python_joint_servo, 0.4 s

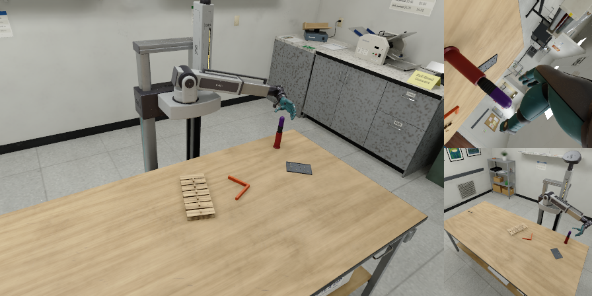R joints -78 78 184 -76 -95 10, 375 532 973, 54 -83 -14, 81 56 -19, 93, tips 15 -10 122, 21 103 119, 4 105 123, -12 105 119, -28 101 99. Torso joints 675. Base. Camera 1591 -749 1815, -69 47 -55, 53 85 6
arm.servo_j([-1.366, 1.361, 0.184, -1.321, -1.657, 0.171])
arm.gripper.move(0.093)
arm.move_thumb(0.015, -0.010, 0.122)
arm.move_index(0.021, 0.103, 0.119)
arm.move_middle(0.004, 0.105, 0.123)
arm.move_ring(-0.012, 0.105, 0.119)
arm.move_little(-0.028, 0.101, 0.099)
torso.move(0.675)
base.move(0.000, 0.000, 0.000)

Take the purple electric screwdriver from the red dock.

arm.servo_j([-1.366, 1.244, 0.198, -1.382, -1.644, 0.293])
